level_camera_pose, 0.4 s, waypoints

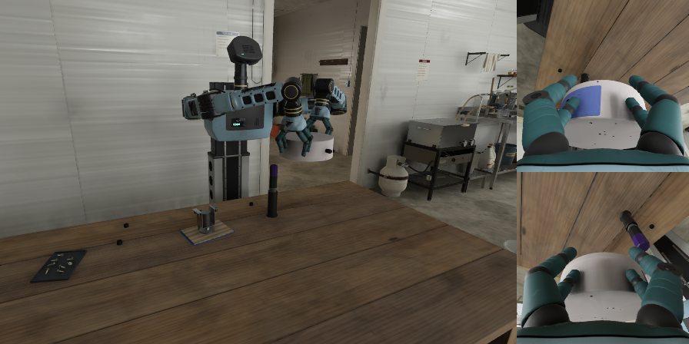R 138 254 1089, 12 97 22, -87 -1 49, 70, tips 19 -43 131, 19 43 131, -19 43 131, -19 -43 131. L 255 252 1299, -12 97 -22, 87 0 -49, 70, tips 19 43 131, 19 -43 131, -19 -44 131, -19 43 131. Base. Camera 1320, 1 30 95, 100 -2 0
R534564522512597522413499549070t500500500i500500500m500500500r500500500 L564563575488597478587500451070t500500500i500500500m500500500r500500500 B500500500

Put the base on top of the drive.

R535563524512597523413500549070m500477497r500522498 L563563574487596477587500451070t500500499m500518499r500484499 B500482500
